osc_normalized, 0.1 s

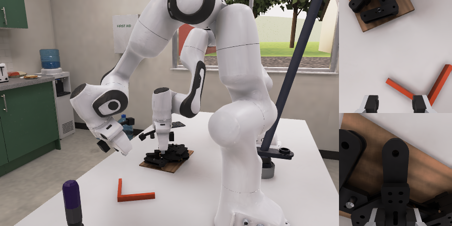R 440 14 55, 0 0 -100, 40 -92 0, 21. L 506 276 149, -25 -43 -87, -87 50 0, 40. Camera 17 1080 545, 33 -91 -26, -94 -34 -1

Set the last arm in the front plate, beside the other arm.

[-0.001, -0.003, -0.014, 0.000, 0.000, 0.000, 0.58, 0.000, 0.000, 0.000, 0.000, 0.000, 0.000, 0.00]
